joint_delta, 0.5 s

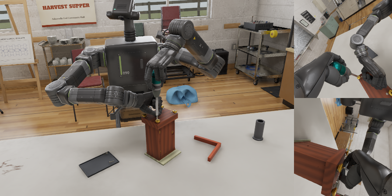R joints 79 26 -76 88 130 -55 -134, 475 86 202, 37 78 -50, -91 42 -1, 0, tips 17 37 106, 18 57 108, 6 44 74, -10 40 66, -21 39 59. L joints 90 25 -48 86 84 -90 -3, 529 58 353, 3 -4 -100, -50 86 -5, 28, tips 16 -27 124, 24 -69 125, 7 -70 125, -11 -42 56, -22 -42 51. Torso joints 246. Base. Camera 1331 -71 654, -91 10 -40, 13 99 -5

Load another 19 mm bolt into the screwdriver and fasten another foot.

Rt500500500i500499500m500500499r500500500l500501499 L496502500505499502501484t502485496i499508498m500508497r500500500l501500501 B500500500
